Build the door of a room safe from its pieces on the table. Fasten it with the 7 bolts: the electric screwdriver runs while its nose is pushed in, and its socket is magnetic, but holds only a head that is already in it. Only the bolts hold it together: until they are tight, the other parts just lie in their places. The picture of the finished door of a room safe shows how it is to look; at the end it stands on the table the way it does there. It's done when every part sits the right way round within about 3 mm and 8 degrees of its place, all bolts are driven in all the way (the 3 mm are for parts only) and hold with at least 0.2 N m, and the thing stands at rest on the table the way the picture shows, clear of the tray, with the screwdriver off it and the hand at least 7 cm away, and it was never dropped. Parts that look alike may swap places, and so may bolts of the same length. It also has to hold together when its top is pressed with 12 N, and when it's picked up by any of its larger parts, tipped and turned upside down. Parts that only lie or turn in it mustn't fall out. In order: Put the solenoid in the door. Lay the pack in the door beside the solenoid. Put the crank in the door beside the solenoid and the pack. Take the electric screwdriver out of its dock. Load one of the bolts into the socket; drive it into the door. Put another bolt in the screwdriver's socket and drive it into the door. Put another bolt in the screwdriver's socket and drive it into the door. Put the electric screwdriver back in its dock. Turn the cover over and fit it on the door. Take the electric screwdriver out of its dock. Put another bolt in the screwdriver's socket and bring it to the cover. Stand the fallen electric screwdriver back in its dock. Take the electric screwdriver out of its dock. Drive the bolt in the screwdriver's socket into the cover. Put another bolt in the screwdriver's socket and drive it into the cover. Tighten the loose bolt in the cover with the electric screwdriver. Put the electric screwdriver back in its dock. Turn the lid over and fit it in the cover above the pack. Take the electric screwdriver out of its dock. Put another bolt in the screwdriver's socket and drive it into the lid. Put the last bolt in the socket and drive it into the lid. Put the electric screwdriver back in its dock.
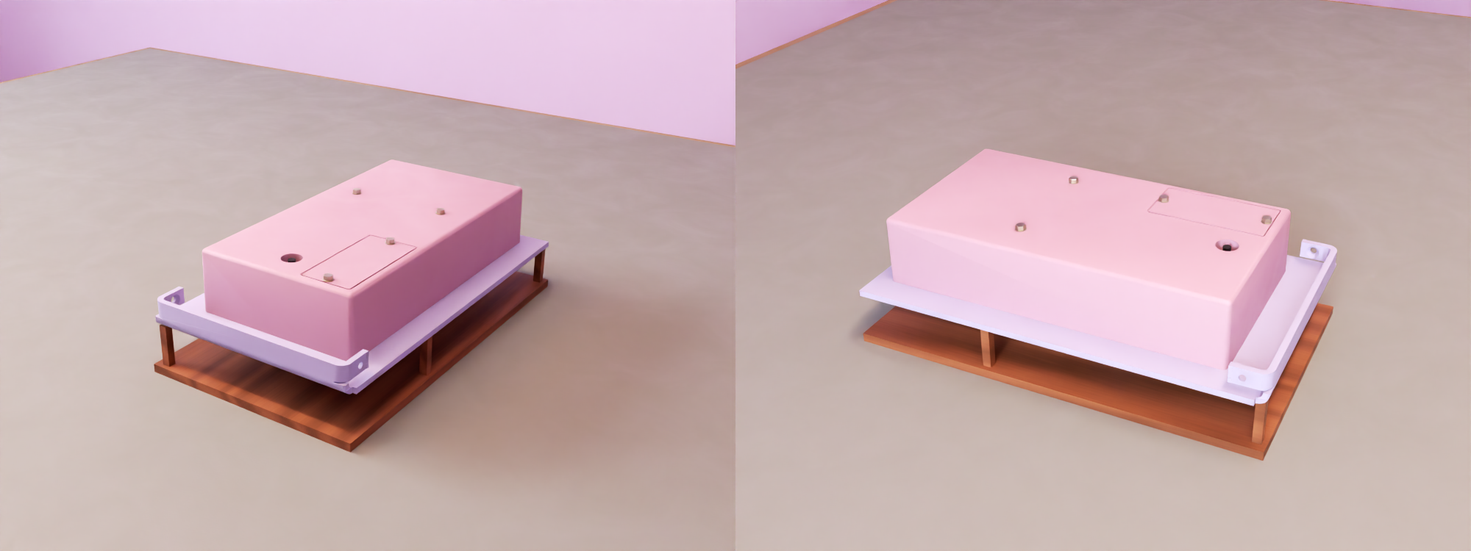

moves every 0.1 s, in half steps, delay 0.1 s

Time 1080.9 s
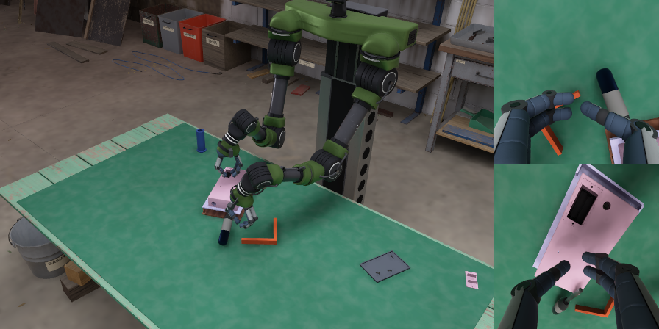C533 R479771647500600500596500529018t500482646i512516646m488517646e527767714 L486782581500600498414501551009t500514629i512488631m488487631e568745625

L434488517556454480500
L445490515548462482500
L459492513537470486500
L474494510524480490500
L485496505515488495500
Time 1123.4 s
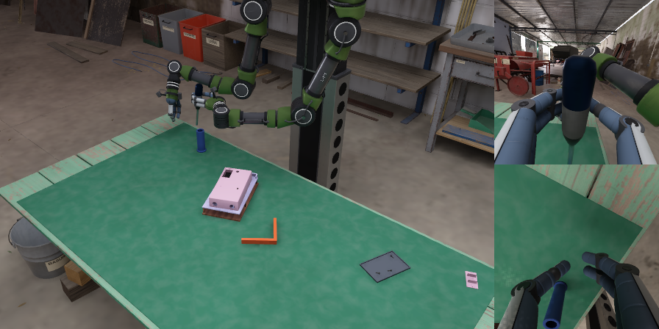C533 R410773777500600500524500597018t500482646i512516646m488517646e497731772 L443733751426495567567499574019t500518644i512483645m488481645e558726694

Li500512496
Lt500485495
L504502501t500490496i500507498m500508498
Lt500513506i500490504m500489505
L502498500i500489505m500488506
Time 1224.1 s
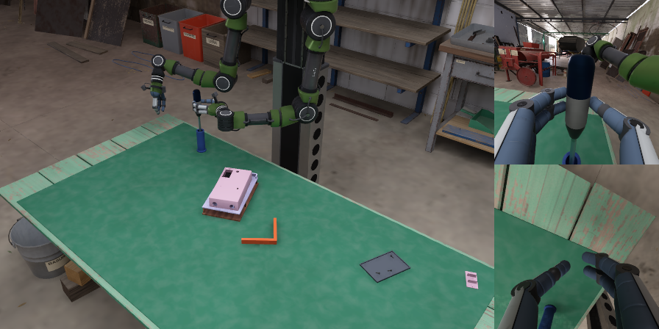C533 R388773797500600500524500597018t500482646i512516646m488517646e475731792 L443744749422504562562500578029t500525645i512479646m488479646e562732711

L502572500
L502574500
L502570500
L504562501
L504552501
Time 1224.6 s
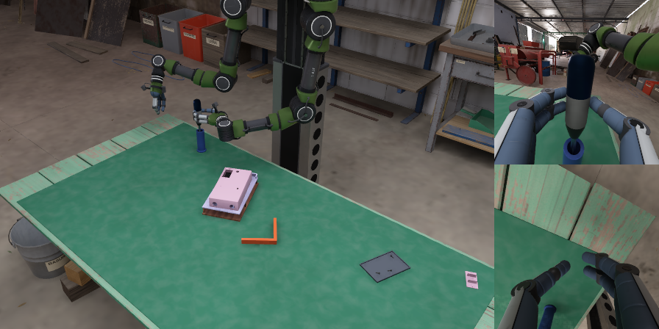C533 R388773797500600500524500597018t500482646i512516646m488517646e475731792 L443758749422504562562499578029t500525645i512479646m488479646e559732710

L504538501
L504524501
hold
hold
hold
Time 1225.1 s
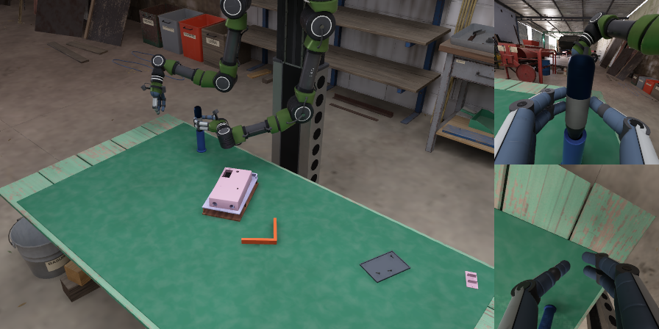C533 R388773797500600500524500597018t500482646i512516646m488517646e475731792 L443763749422504562562499578029t500525645i512479646m488479646e557732710

hold
hold
hold
hold
hold
hold
hold
hold
hold
hold
hold
hold
hold
hold
hold
hold
hold
hold
hold
Li500517494
hold
hold
hold
hold
hold
hold
Lt500479493
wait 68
R502498498
R492498488 L502500500
R478496476 L502504500t500482494i500514495m500513496
R457496456 L502506500t500492498i500506498m500506498
R442496439 Lt500501500i500499500m500499500
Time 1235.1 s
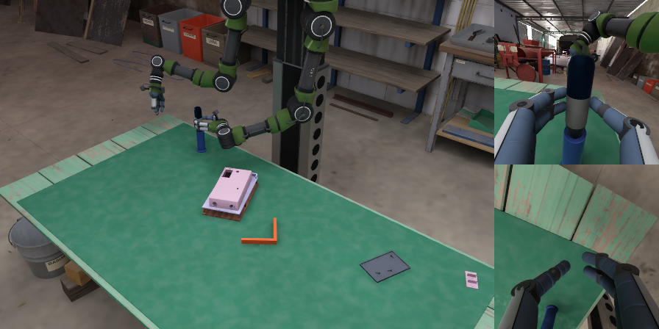C533 R385773795500600500524500597018t500482646i512516646m488517646e473731792 L443764749422504562562500578030t500526645i512479646m488479646e557732710

R430498427 L502500500t500502500i500498500m500498500
R423498421 L504498499t500503500i500497500m500497500
R426498426 L516498491t500503500i500497500m500496500
R435496432 L534498478t500510500i500488500m500488500
R451496447 L558492460t500514500i500484500m500484500
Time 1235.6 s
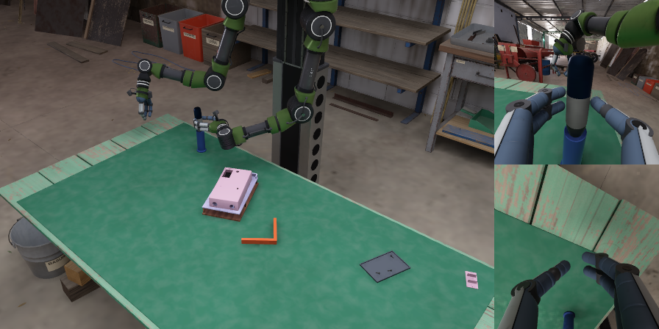C533 R371774780500600500524500597018t500482646i512516646m488517646e461728791 L445764748422504562562499578042t500532645i512473646m488473646e558732710

R465496459 L575484444t500510500
R480496474 L568454451i500492500m500492500
L544420467
L514392492
R500498500 L490378508
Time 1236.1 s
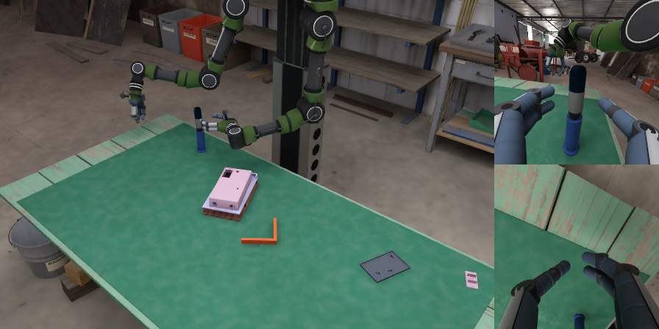C533 R366773775500600500524500597018t500482646i512516646m488517646e456726789 L455754740422505562562500579065t500541645i512459647m488460646e570733712

L474378522
L464382530
L459404535
L458432539
L463466534
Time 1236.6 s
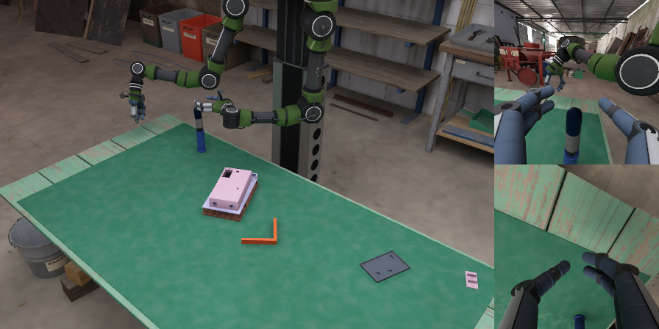C533 R366773775500600500524500597018t500482646i512516646m488517646e456726789 L448734746422505562562500578065t500541645i512459647m488460646e566732711

L471494527
L483508515
hold
hold
hold
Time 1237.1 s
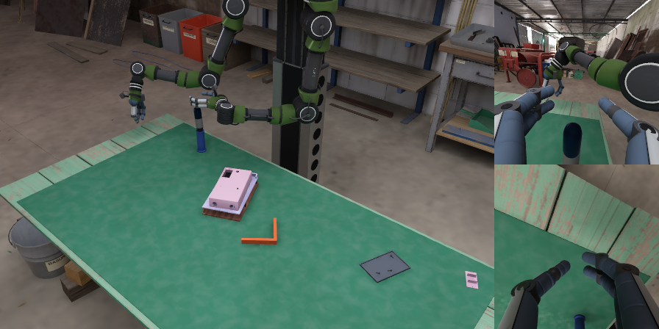C533 R366773775500600500524500597018t500482646i512516646m488517646e456726789 L444734749422504562562500578065t500541645i512459647m488460646e563732711

hold
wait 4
B500502500
B500509500
B500521500
L507498497 B499533500
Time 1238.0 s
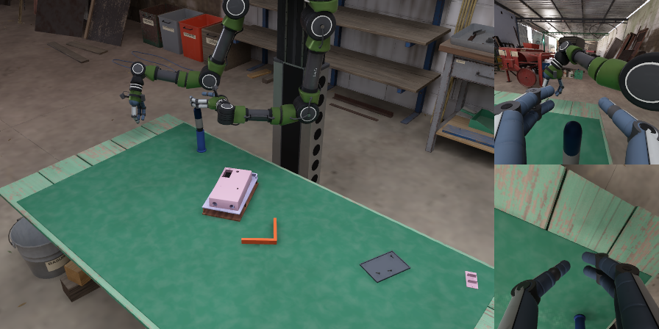C533 R368774773500600499524500597018t500482646i512516646m488517646e459726787 L446734748422505562562500578065t500541645i512459647m488460646e565732708

B499544500
B499553501
B500561501
B499566500
B499569500
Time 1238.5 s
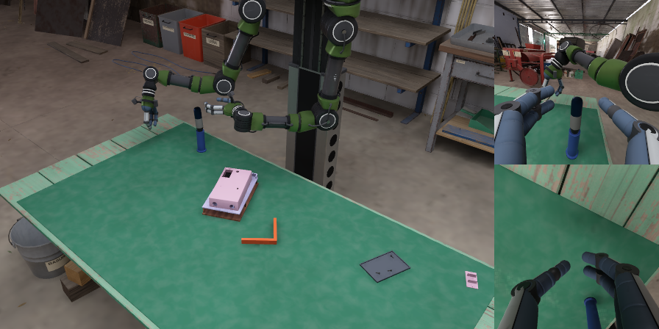C533 R391773751500600500524500597018t500482646i512516646m488517646e479726768 L469734725422504562562500578065t500541645i512459647m488460646e586732689

B499570500
B499569500
B499566500
B499560501
B499552501
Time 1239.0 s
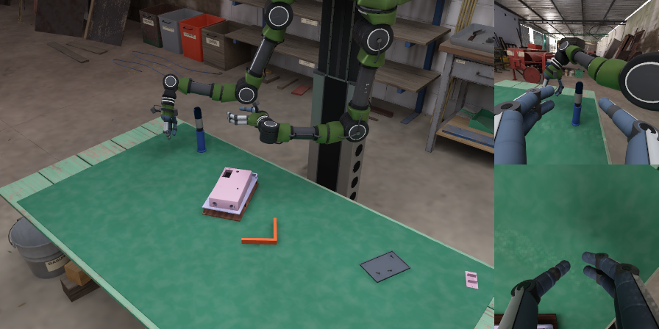C533 R414773729500600500524500597018t500482646i512516646m488517646e504726744 L492734704422504562562500579065t500541645i512459647m488460646e610732666

B499543500
B500533500
B500521500
hold
hold
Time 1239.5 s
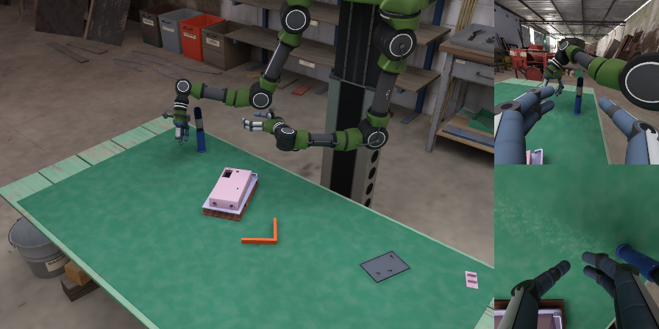C533 R425773719499600500524500597018t500482646i512516646m488517646e515726734 L503734694421504562562500579065t500541645i512459647m488460646e621732656

R497502506
hold
hold
hold
hold
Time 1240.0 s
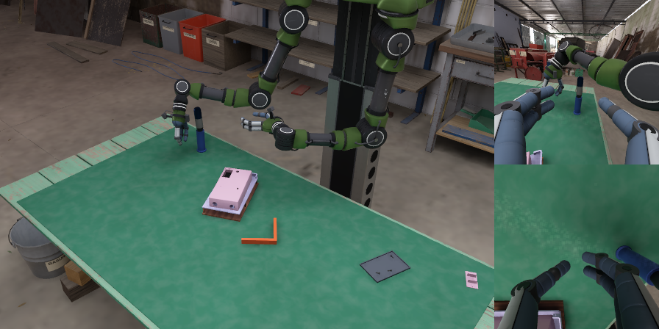C533 R424773720500600500524500597018t500482646i512516646m488517646e515726734 L502734695421504562562500579065t500541645i512459647m488460646e621732656

hold
hold
hold
hold
hold
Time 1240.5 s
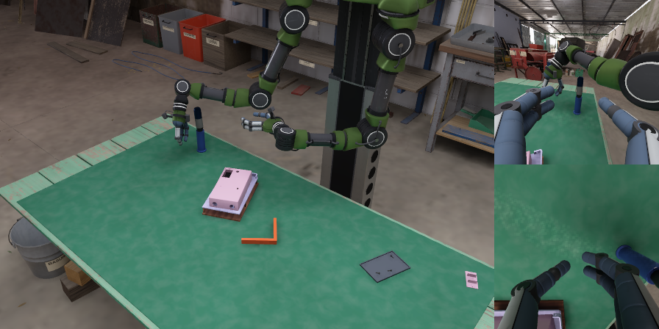C533 R424773720500600500524500597018t500482646i512516646m488517646e515726734 L502734695422504562562500579065t500541645i512459647m488460646e621732656

hold
hold
hold
hold
hold
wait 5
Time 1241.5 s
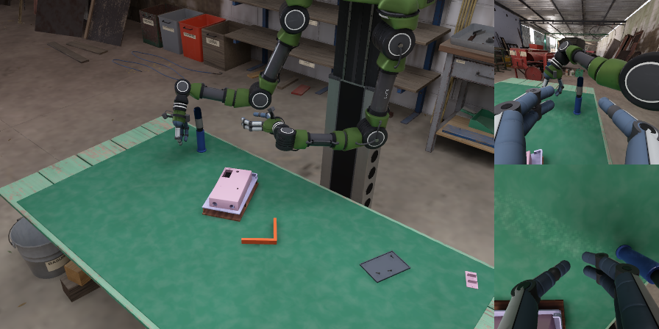C533 R424773720500600500524500597018t500482646i512516646m488517646e515726734 L502734695422504562562500579065t500541645i512459647m488460646e621732656

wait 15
R504486503500504500500t500492500i500509500m500508500
R509466508500512500500t500483500i500517500m500517500
R514436515500522500500t500480500i500521500m500520500
R516406523500534500500m500515500
R521382530500542500500
R526370535500546500500
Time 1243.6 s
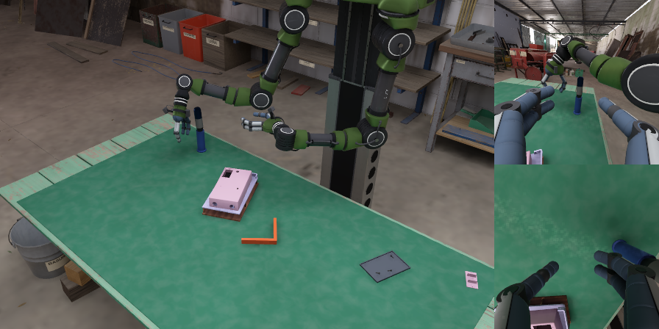C533 R426764722500600500536500593058t500462646i512537647m488537647e517727735 L502734695422504562562500579065t500541645i512459647m488460646e621732656

R530366540500548500500
R532366546500550500500
R537372557500550500500
R543380569500550500500
R550408582500550498500
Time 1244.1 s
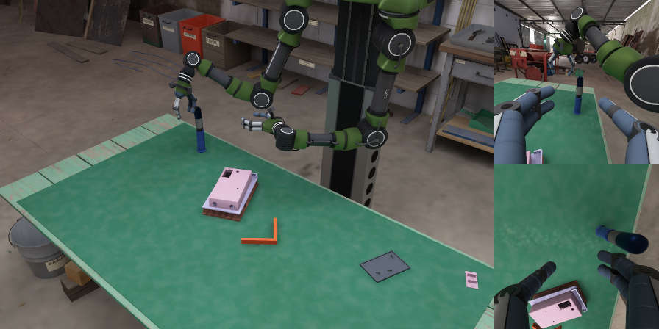C533 R431738731499600500564501577061t500460646i512539647m488539647e516727737 L502734695422504562562500579065t500541645i512459647m488460646e621732656

R556446595500550498500
R555492593500546498500
R547532577502542498500
R533550555502534500500
R522552536502526500500
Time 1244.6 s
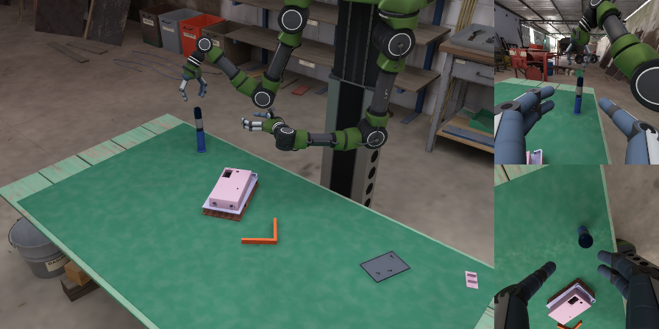C533 R440732748500600499585500553061t500460646i512539647m488539647e523729740 L503734695422504562562500579065t500541645i512459647m488460646e621732656

R512538522502516500500
R508522512
hold
hold
hold
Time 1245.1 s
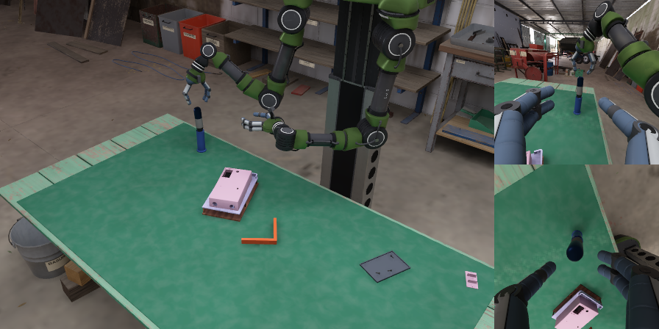C533 R442739751500600500589500545061t500460646i512539647m488539647e528730739 L502734695422504562562500579065t500541645i512459647m488460646e621732656

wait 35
R502508500
R502524498500500498500
R503548496503500496500
R503568494505500495500
R503586494507500495500
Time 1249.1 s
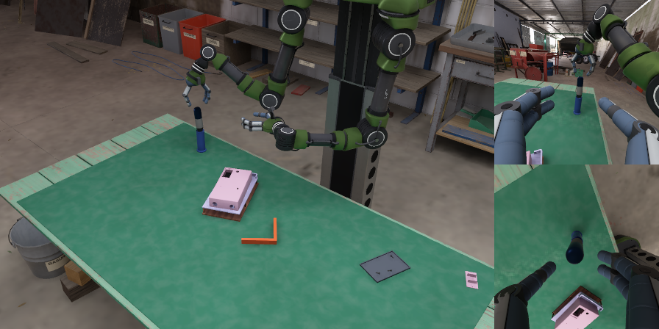C533 R442743751501600501589498545061t500460646i512539647m488539647e530731738 L502734695421504562562500579065t500541645i512459647m488460646e621732656

R503596494
R502596498
R504590501
R504574503
R504556503
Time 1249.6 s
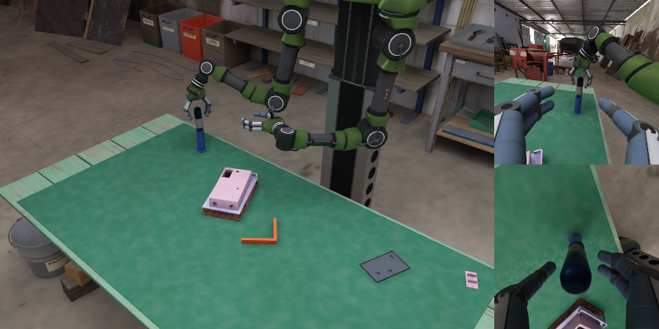C533 R442761751503600504589495545061t500460646i512539647m488539647e536732737 L502734695421504562562500579065t500541645i512459647m488460646e621732656

R504536501
hold
hold
hold
R502498500
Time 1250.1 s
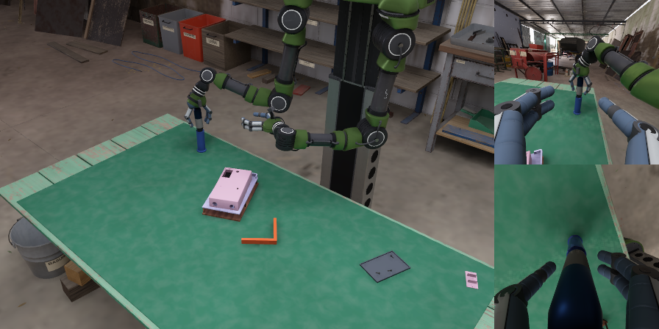C533 R442767751503600504589496545061t500460646i512539647m488539647e538732736 L502734695422504562562500579065t500541645i512459647m488460646e621732656

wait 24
R502500500t500505500i500495500m500495500
R502504500496500497500
R500510500494502497500t500505500i500495500m500495500
R500512500493502495500t500504500i500495500m500495500
R500512500492502497500t500505499
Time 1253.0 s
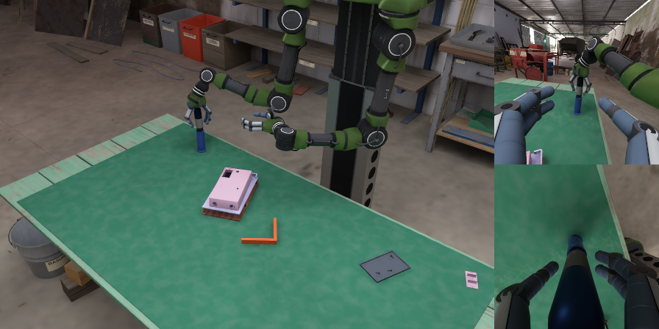C533 R442768751504600502589495545052t500465646i512534647m488534647e537732736 L502734695422504562562500579065t500541645i512459647m488460646e621732656

R502508500494500497500t500511498i500492499m500492499
Rt500501500i500499500m500499500
Rt500497501
Rt500504501i500495500m500494500
Rt500512500i500488500m500488500
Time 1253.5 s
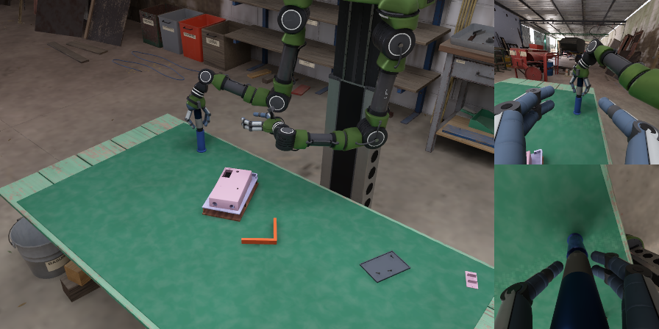C533 R442770751506600499589495545041t500470646i512529647m488529647e536732737 L502734695421504562562500579065t500541645i512459647m488460646e621732656

Ri500488500
Rt500504498i500497499m500497499
Rt500511495i500493497m500492497
Rt500519492i500487495m500486495
Rt500521491i500485494m500484494
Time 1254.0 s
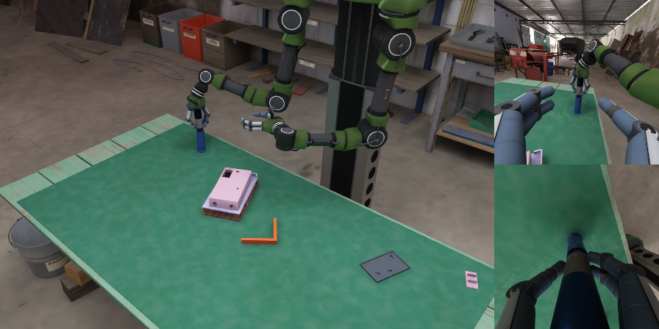C533 R442770751506600499589495545027t500478645i512522646m488522646e536732737 L502734695422504562562500579065t500541645i512459647m488460646e621732656

Rt500521491i500484494m500483494
Ri500484495
Rt500521492
hold
hold
hold
hold
hold
hold
hold
hold
hold
hold
hold
hold
Rm500483494
hold
hold
hold
hold
hold
hold
Rt500520492
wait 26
Rt500520493
hold
hold
hold
Ri500484494
hold
hold
hold
hold
hold
hold
hold
hold
hold
hold
hold
hold
Rm500482493
R502490500
R504470501
R504442501
R504406501
R504382499
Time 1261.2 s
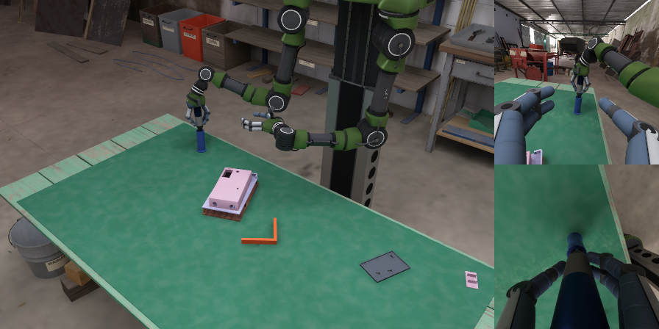C533 R442762751506600499589495545026t500478645i512522646m488522646e535731737 L502734695422504562562500579065t500541645i512459647m488460646e621732656

R503366496
R503366496
R502376498
R504394499
R504416501
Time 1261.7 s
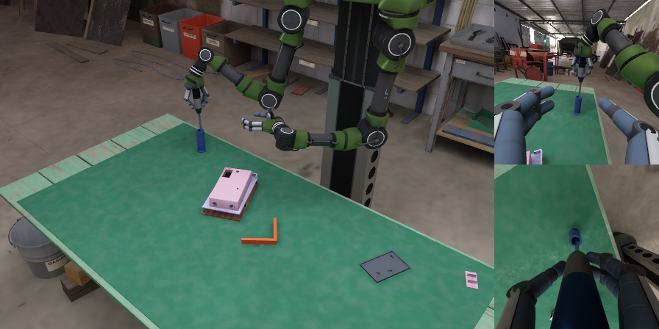C533 R442738750506600499589495545026t500478645i512522646m488522646e525729740 L502734695422504562562500579065t500541645i512459647m488460646e621732656

R504438501
R502462500
R504480501
hold
hold
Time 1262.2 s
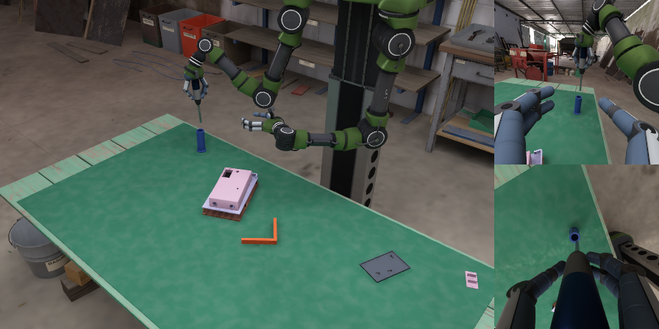C533 R442733751506600499589495545026t500478645i512522646m488522646e521728741 L502734695422504562562500579065t500541645i512459647m488460646e621732656

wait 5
R502490498 L504494501
R502478498e500482500 L504480501e498482500
R502458500e500462500 L504462501e498462500
R504444501e502444500 L502446500e498444500
R504438501e502440500 L504442501e498440500
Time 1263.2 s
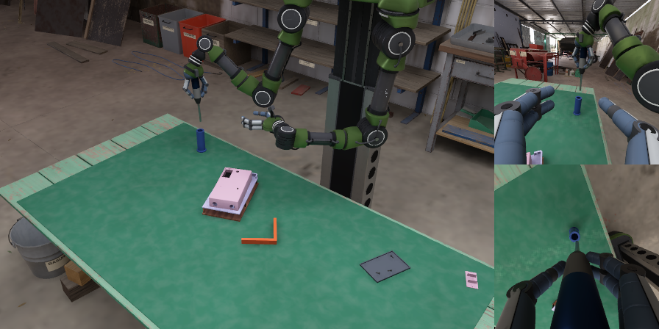C533 R442729750506600499589495545026t500478645i512522646m488522646e521724741 L502730695422504562562500579065t500541645i512459647m488460646e621728656

R504446501e502448500 L504448499e498448500
R504462501 L504464499
L502482498
hold
L502496500
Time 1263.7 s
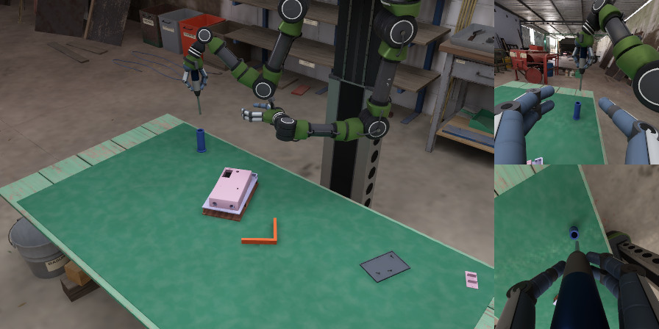C533 R442722751506600499589495545026t500478645i512522646m488522646e521717741 L502723695422504562562500579065t500541645i512459647m488460646e621721656

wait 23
Ri500483494
hold
hold
R501494496502498502500 L505504495498500502500
R496492489508490503500 L506518479493498505500
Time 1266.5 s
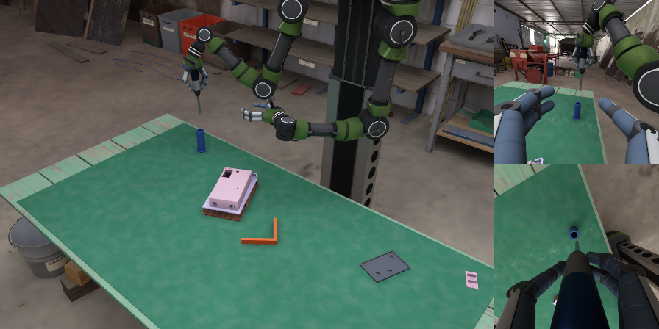C533 R442722751506600499589495545026t500478645i512522646m488522646e521717741 L502723695422504562562500579065t500541645i512459647m488460646e621721656

R488488478513480506500 L508540457488498508500
R481484468521470508500 L508564432481496513500
R474482461525464510500 L508580412477494516500
R471482456527460511500 L508592400472494519500
R470482454527458511500 L507596394470492521500
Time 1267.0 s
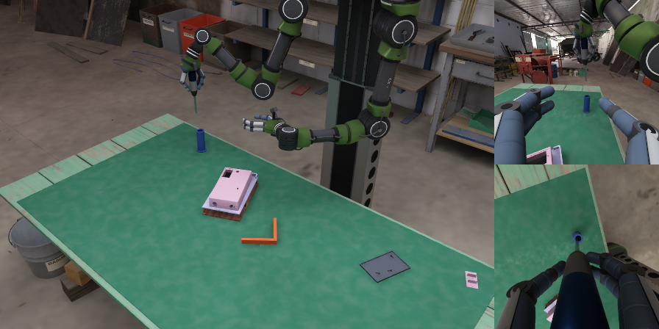C533 R438720745500599513580493560026t500478645i512522646m488522646e519717738 L503735682419505559559514579065t500541645i512459647m488460646e621721655

R470480454528458513500 L507598392468494521500
R469480456528458513500 L507598392468492521500
R469480456528456513500 L507600394468492519500
R467480456527456511500 L508602396468492519500
R467482456527456511500 L508600398468492519500
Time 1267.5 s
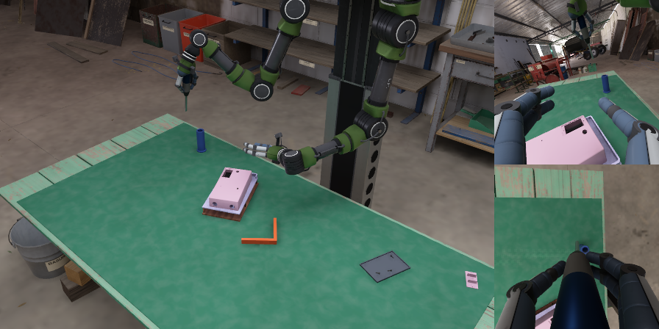C533 R431717737486595529560485578026t500478645i512522646m488522646e516716734 L504754661416504554551539577065t500541645i512459647m488460646e617721652

R467482456526456513500 L506602397468492519500
R469482456526456513500 L506602397468492519500
R471482456526456513500 L505600401470494519500
R473480457526456513500 L506590412473494517500
R473482459526456513500 L507574426477494514500
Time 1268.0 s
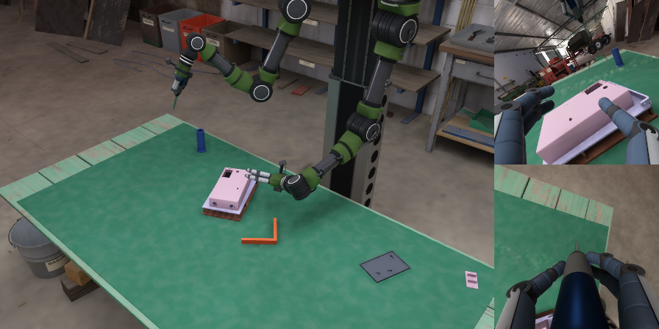C533 R423714729468586539537473589026t500478645i512522646m488522646e514715730 L504774641413503550541560569065t500541645i512459647m488460646e607718643

R475482459527456511500 L506556442482496509500
R475484457527456511500 L505538460487496506500
R477484455527456511500 L504520478
R479486456526456513500
R482486454526456513500 L503502496
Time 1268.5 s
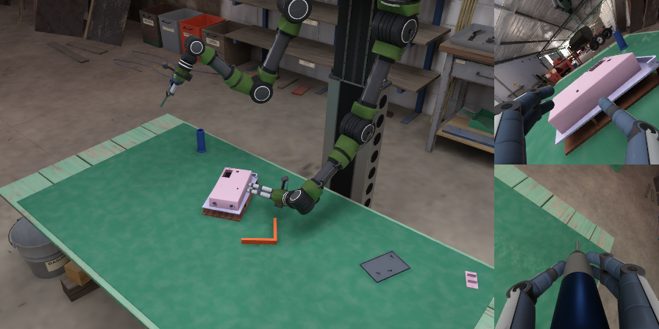C533 R417711720450576542512459590026t500478645i512522646m488521646e514715726 L505782633412503547537567564065t500541645i512459647m488460646e602715636

R484488454526456513500
R484488452527456511500
R484488451527456511500
R486488451527456511500
R487488449527456511500
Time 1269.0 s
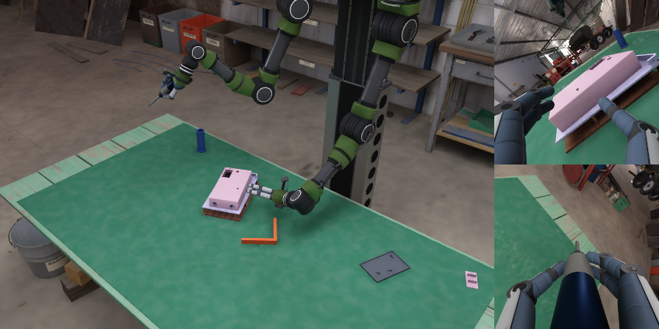C533 R413709710431563536488441580026t500478645i512522646m488521646e516715724 L504783633412503547537567564065t500541645i512459647m488460646e601715636

R491490450526456513500
R493490448524456512500
R495492448525456510500
R497494449525456510500
R501494449527454511500
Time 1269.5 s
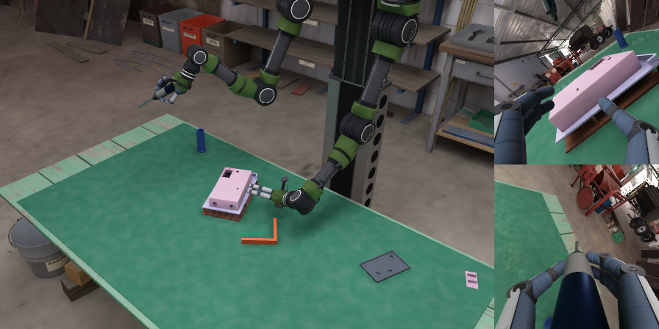C533 R410708699417552523472427563026t500478645i512521646m488521646e517716722 L504783633412503547537567564065t500541645i512459647m488460646e601715636

R503494448527454511500
R507494448527454511500
R509496449525456510500
R511498449525456510500m500483494
R511498449525456510500
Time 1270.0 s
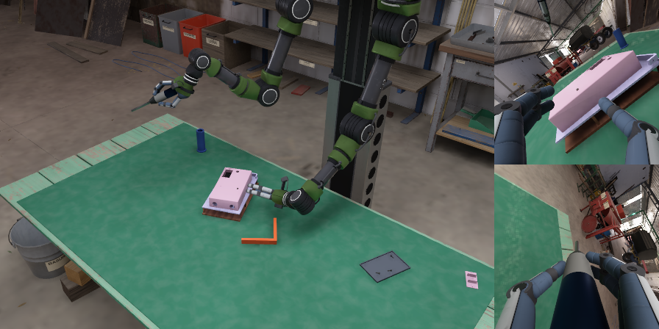C533 R410708690410544506463417541026t500478645i512521646m488521646e520717721 L504783633412503547537567564065t500541645i512459647m488460646e601715636

R513500450527456511500
R517502452527456511500
R519504453527454511500
R521504453525454510500
R523504453525454510500
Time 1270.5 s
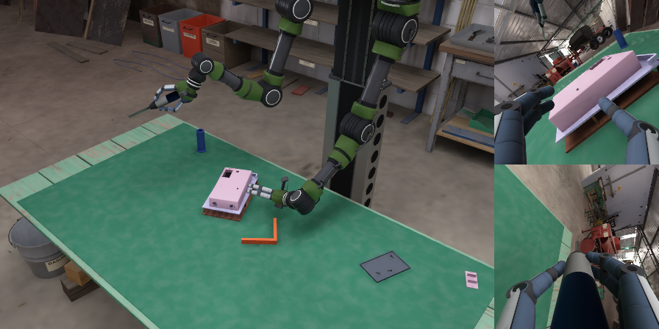C533 R413708680408538486461409513026t500478645i512521646m488521646e523717721 L504783633412503547537567564065t500541645i512459647m488460646e601715636

R523502453525456510500
R524504454527456511500
R524504454527456511500
R528504456527454511500
R525502462523460510500
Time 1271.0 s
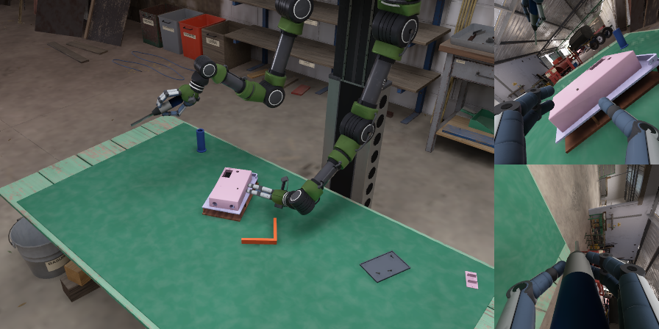C533 R417710670413535465468406486026t500478645i512521646m488521646e525718721 L505783633412503547537567564065t500541645i512459647m488460646e601715636

R521500475515472507500
hold
hold
hold
hold
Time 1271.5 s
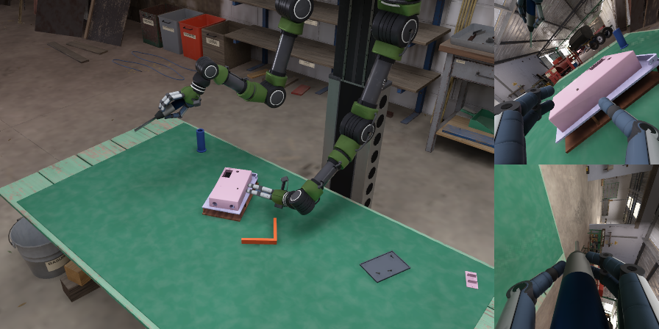C533 R419710666417535457473407476026t500478645i512521646m488521646e526718721 L505783633412503547537567564065t500541645i512459647m488460646e601715636

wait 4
R507498493506492503500 L504496501
R513502482513478506500
R522506469519466507500
R527508464523460510500 L502496500
R531508463525456510500
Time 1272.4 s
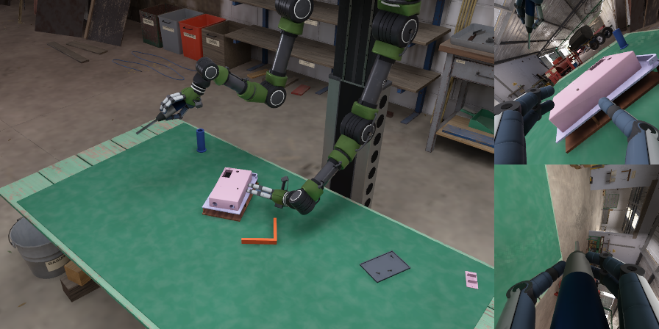C533 R421711662423537448480408465026t500478645i512521646m488521646e527718721 L505782633412503547537567564065t500541645i512459647m488460646e602716637

R535508466527456511500
R537508466527456511500
R538510466527456511500
R538510466527454511500
R540512469527454511500
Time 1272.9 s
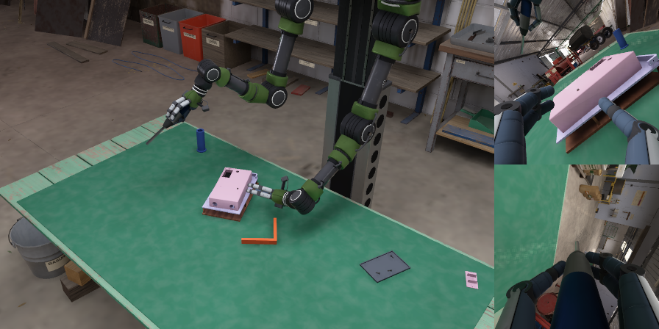C533 R429714654440543433503417445026t500478645i512521646m488521646e528718721 L505782633412503547537567564065t500541645i512459647m488460646e602716637

R542510471527456511500
R544510471527456511500
R545510474527456511500
R545510475527456511500
R544512479527456511500
